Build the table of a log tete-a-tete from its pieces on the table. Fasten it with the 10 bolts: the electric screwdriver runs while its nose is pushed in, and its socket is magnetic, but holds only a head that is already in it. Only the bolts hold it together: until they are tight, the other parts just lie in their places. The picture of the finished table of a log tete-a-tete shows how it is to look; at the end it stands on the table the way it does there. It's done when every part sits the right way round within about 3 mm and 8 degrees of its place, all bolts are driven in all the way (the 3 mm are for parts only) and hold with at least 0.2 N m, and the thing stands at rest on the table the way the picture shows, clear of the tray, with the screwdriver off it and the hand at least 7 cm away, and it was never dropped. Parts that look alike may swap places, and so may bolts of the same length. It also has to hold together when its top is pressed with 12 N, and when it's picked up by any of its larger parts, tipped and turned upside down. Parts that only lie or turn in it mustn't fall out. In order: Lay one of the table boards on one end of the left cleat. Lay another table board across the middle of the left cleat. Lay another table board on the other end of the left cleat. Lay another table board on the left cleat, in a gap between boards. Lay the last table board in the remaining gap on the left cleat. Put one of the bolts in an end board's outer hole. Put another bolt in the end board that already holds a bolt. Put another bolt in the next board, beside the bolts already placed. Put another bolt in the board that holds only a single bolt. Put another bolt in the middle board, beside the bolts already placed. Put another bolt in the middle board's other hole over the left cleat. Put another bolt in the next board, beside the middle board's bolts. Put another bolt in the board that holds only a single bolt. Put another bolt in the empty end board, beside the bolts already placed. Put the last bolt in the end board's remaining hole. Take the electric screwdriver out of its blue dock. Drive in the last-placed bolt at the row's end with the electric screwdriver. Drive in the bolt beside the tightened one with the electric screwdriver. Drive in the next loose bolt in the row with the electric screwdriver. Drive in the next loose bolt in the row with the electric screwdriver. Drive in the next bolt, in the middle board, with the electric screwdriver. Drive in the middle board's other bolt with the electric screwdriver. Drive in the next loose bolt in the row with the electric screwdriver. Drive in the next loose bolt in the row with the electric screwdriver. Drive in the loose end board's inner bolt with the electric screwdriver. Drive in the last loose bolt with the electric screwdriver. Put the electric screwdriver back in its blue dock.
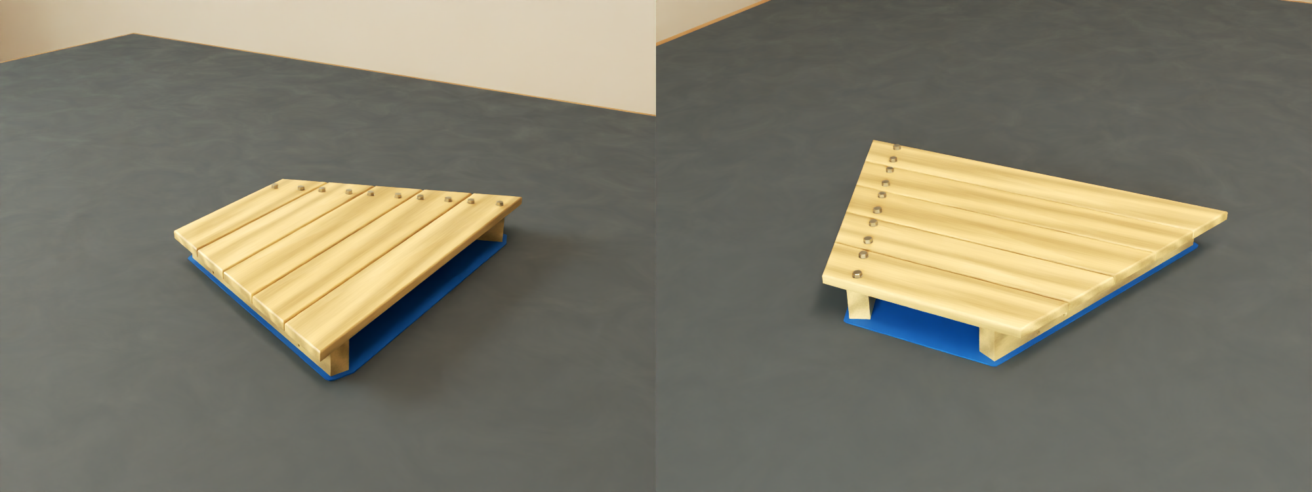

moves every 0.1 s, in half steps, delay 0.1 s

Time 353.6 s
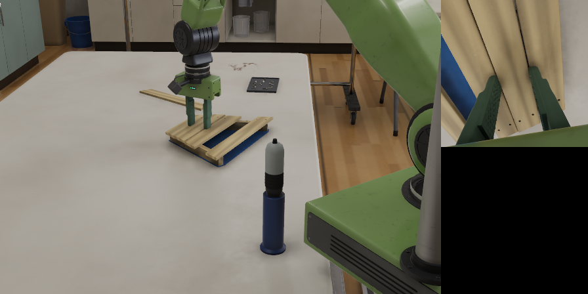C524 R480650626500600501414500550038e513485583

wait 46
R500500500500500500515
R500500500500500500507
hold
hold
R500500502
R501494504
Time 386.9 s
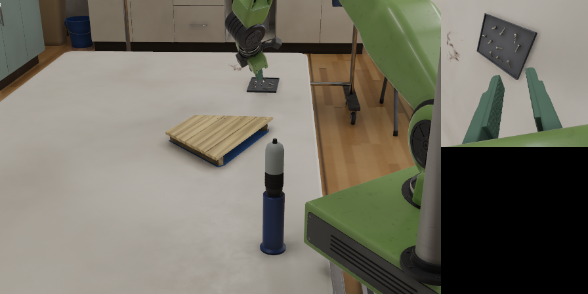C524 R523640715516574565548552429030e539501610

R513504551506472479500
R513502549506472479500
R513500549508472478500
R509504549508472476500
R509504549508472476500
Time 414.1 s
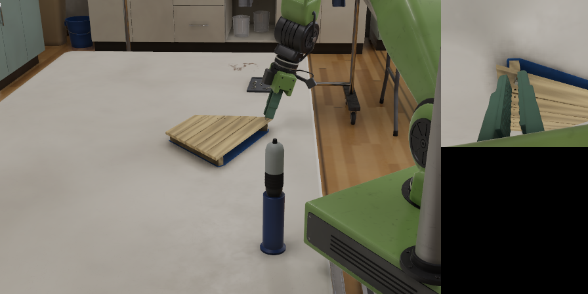C524 R525649637469595497513501401011e556481600

R487474521496508499500
R482476534496514499500
R475478545493518497519
R469486556491520497500
R464492559491522497500
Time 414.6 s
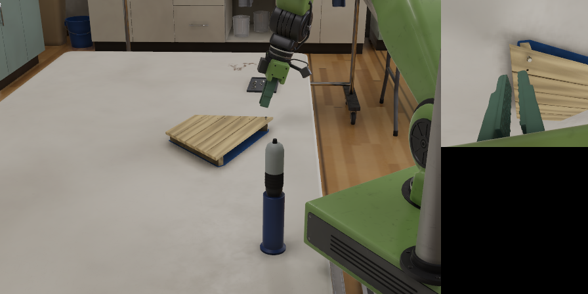C524 R520642645470595496502496400024e554480599

R463496557491522497500
R465498557489524498500
R466500559489524498500
R466502559491524497500
R463506557491522497500
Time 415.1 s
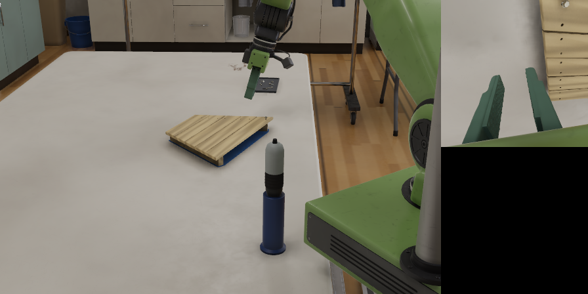C524 R512641659472596493482488402030e550485603

R467508555491522497500
R472512548494520499500
R478510538496516499500
R484508525496510499500
R491506516
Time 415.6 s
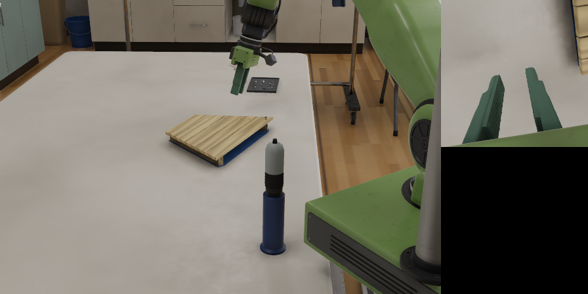C524 R503644674473596491463481409030e546496609

R497500507500502500500
hold
hold
hold
hold
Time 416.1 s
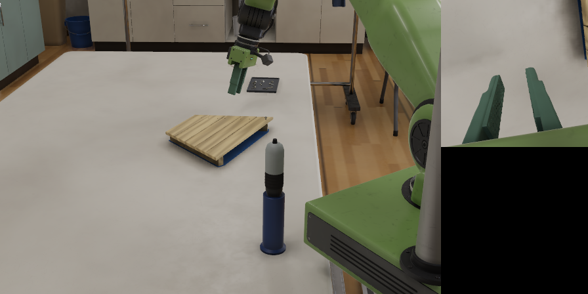C524 R502644675473596491462481410030e545496610

B501500499
B504497489
B510491471
B518487454
R500502502 B522485445
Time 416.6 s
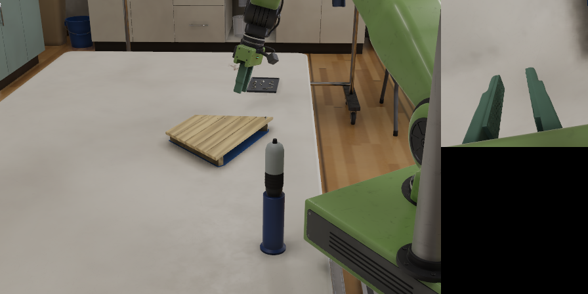C524 R515644683472596493457481412030e557496618

B522485446
B518489456
B511495474
hold
hold
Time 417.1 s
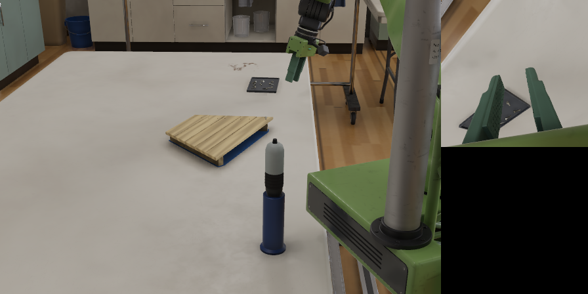C524 R549644705471596497444480419030e577496632

hold
hold
hold
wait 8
R498500502
R497498509500504498500
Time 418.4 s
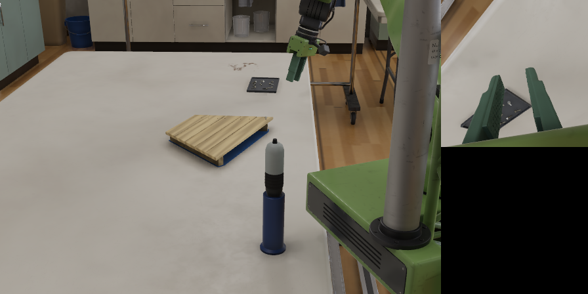C524 R548644704472596497445481419030e577496632

R493498519499510496500
R490496534499516494500
R486498547499520492500
R482498558498526488500
R479500565498530488500
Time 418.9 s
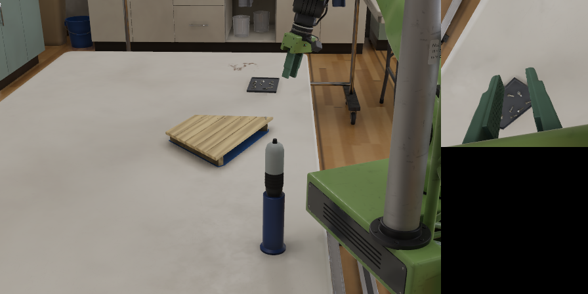C524 R546644712476597499434483427030e574499633

R479500565498532488500
R481504564498532486500
R481506566498530486500
R481510566498530488500
R485514566498532488500
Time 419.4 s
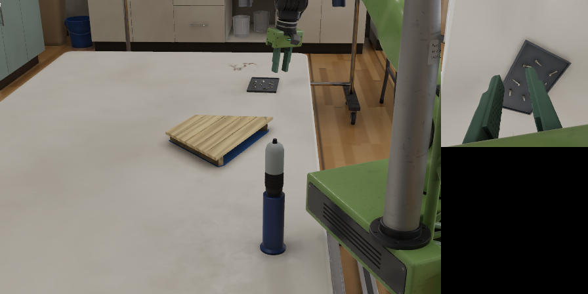C524 R540645732489599501413491452030e566513640

R484518560498530488500
R485528555498526488500
R486532547498522490500
R490536534499516494500
R493532519501510496500
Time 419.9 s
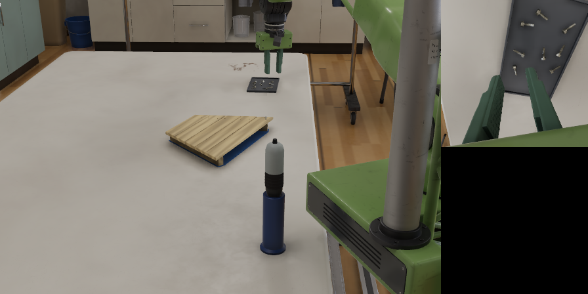C524 R537651745498600500404498472030e561528647

R497524509
R498516502
hold
R500502500
hold
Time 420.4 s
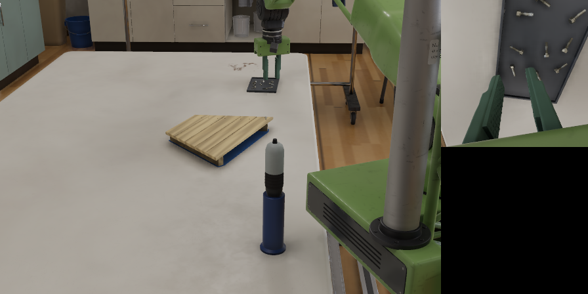C524 R536655747500600501403500475030e560534649

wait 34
R500500500500500500479
hold
hold
hold
R500504500
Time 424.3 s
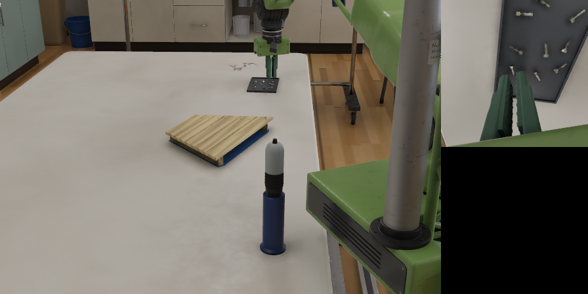C524 R536655747500600501403500475007e560534649

R500510502500502500500
R500514502
R500514500500502500500
R500512500
R500510500
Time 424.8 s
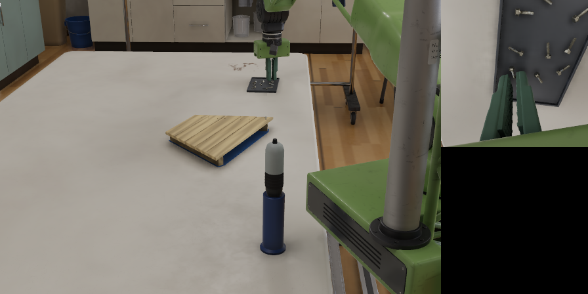C524 R536658747500600501403500476008e560536650

hold
hold
R500500500500500500492
hold
hold
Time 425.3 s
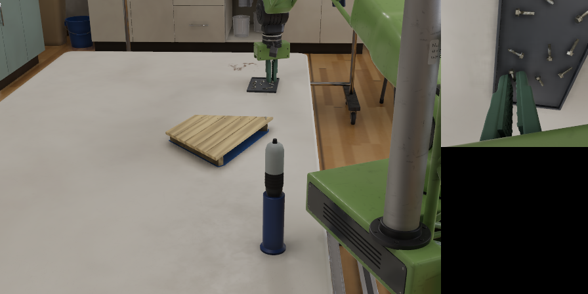C524 R536659747500600501403500476002e559537650

hold
hold
hold
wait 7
R500496500
R500492498500498500500
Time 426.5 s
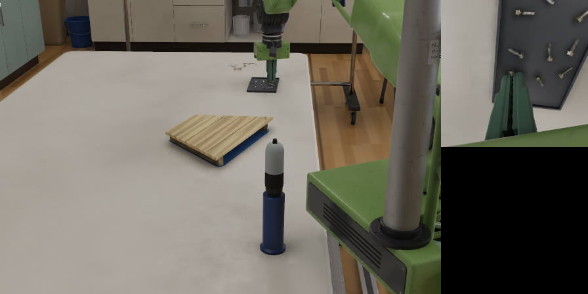C524 R536659747500600501403500476001e559536650

R498488498500492500500
R498488500500486500500
R498490502500480500500
R499494504500474500500
R497498505500472500500
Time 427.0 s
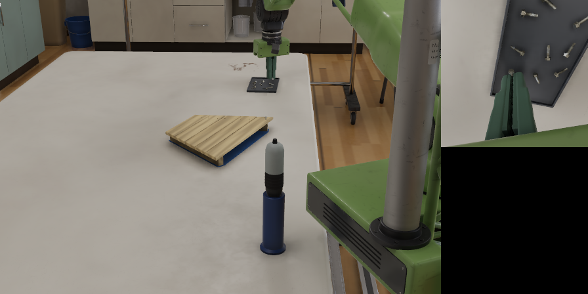C524 R536656747499600501406500465001e559535649

R497502505500470500500
R496500503500470500500
R496500503500472500500
R496500503500472500500
R499502504500470500500
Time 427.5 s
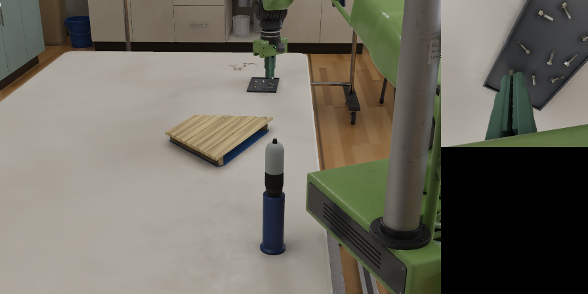C524 R535656748499600501419500441001e559536650

R499500504500470500500
R497498505500470500500
R496500503500472500500
R498502502500472500500
R498506502500476500500
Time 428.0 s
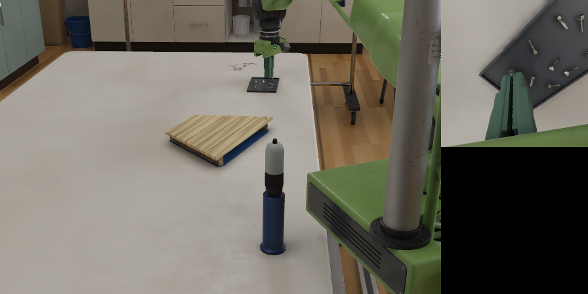C524 R534656748499600500438500421001e559538650

R498510502500480500500
R498514500500488500500
R500512500500494500500
hold
R500504500
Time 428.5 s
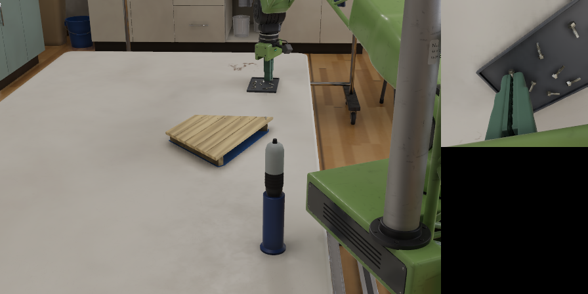C524 R534659749499600500449500414001e558540651

hold
hold
hold
R500500500
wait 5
R500500500500500500514
R500500500500500500503
R500498500
R502492500
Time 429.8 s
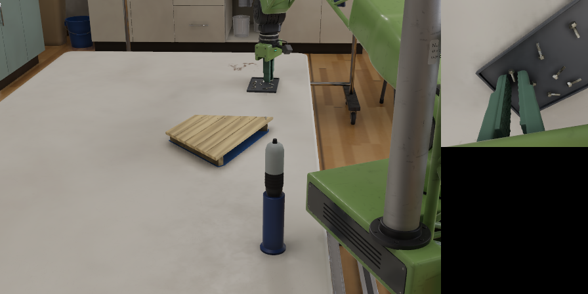C524 R534659749499600500449500414016e558540651

R502486500
R500474498496506503500
R499472496493514505500
R501474496489522506500
R499480494487526508500
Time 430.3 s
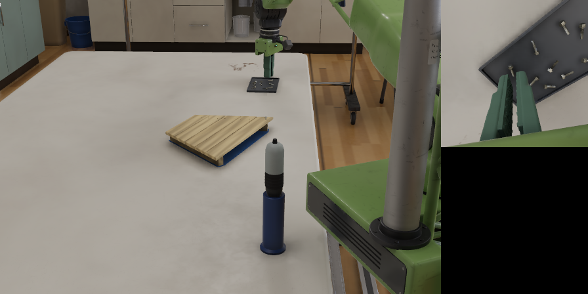C524 R534654748497600498445497417008e559538650

R497488494485530509500
R497490494483532509500
R497494494481534509500
R497494494482534511500
R497494496484532511500
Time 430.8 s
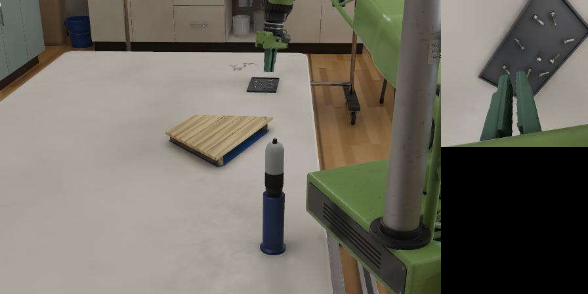C524 R533651747488598486425482437008e563542653

R497492496484532511522
R497494494484534511500
R497494496484534511500
R497494496483532509500
R496496499481532509500
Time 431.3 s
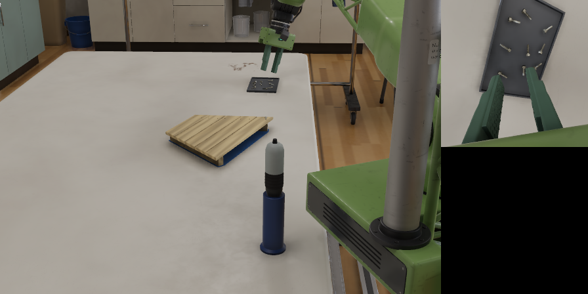C524 R533649746473594478412466466030e569546655

R495496497482532511500
R497496496484534511500
R498494498484534511500
R498494500484532511500
R498498500483532509500
